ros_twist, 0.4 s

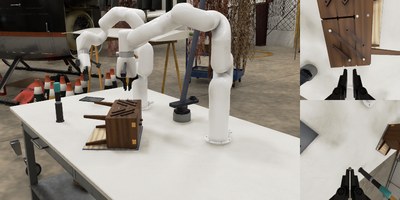R 291 -599 188, 19 52 -84, 13 83 54, 2. L 303 -79 231, 0 0 -100, 74 -68 1, 12. Camera 1191 1366 635, -56 -78 -27, -81 58 -2

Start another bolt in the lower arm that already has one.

right_twist: {linear: {x: 0.045, y: 0.171, z: 0.065}, angular: {x: 0.61, y: 0.70, z: -0.76}}
right_gripper: {position: 0.000}
left_twist: {linear: {x: 0.002, y: -0.024, z: 0.035}, angular: {x: -0.01, y: 0.00, z: 1.85}}
left_gripper: {position: 0.012}
